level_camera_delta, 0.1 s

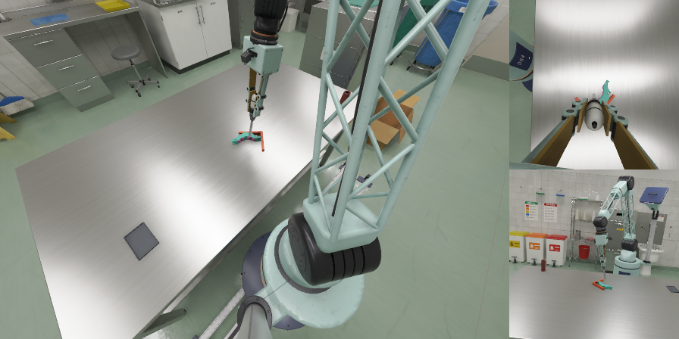R -3 459 626, -14 99 -10, -58 1 81, 34. Base. Head -30 56. Camera 666, 0 83 56, 100 0 0

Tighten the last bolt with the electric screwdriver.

R504497501505483497466 B500500500
